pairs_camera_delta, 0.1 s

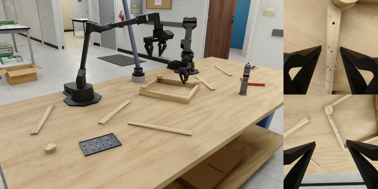R 76 -214 1203, 0 93 37, 77 -23 60, 66. L 292 -89 1490, 0 93 37, -46 33 -82, 40. Camera 512, 0 -93 -37

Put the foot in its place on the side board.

R: position x=-13 y=+2 z=-15 rotation rx=+0.0 ry=-2.3 rz=-2.3 | L: position x=+0 y=-12 z=-5 rotation rx=-0.3 ry=+0.0 rz=+0.1 grip=+1
